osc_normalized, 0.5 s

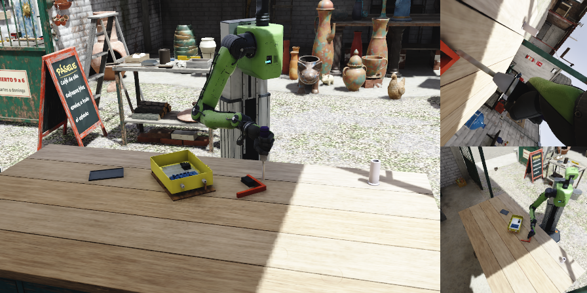R 564 -353 947, 77 -62 -11, 62 78 -10, 0, tips 36 63 103, 19 35 71, 6 34 70, -9 30 66. Base. Camera 1873 -1265 1590, -81 45 -37, 50 87 -3

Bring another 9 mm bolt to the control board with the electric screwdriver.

[0.000, 0.000, 0.000, 0.000, 0.000, 0.000, 1.00, 0.000, 0.000, 0.000, 0.003, 0.000, 0.006, 0.000, 0.000, 0.000, 0.008, 0.002, -0.001, 0.000, 0.000, 0.000]
